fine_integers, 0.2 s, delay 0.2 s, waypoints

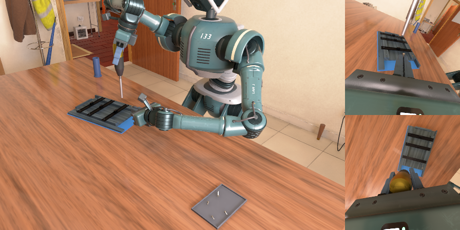R 461 -85 296, 24 -24 -94, -72 -69 0, 37. L 445 -13 99, -8 -97 -24, -99 5 13, 2. Base. Camera 1020 808 647, -60 -63 -50, -73 69 2
46139,-8484,29550,27316,-11647,4865,3709,44460,-1308,9940,13873,-13225,9404,158,0,0,0

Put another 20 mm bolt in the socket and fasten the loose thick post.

46073,-8488,29641,27358,-11564,4842,0,45709,-6511,10348,12292,-13254,10909,0,0,-12,-1
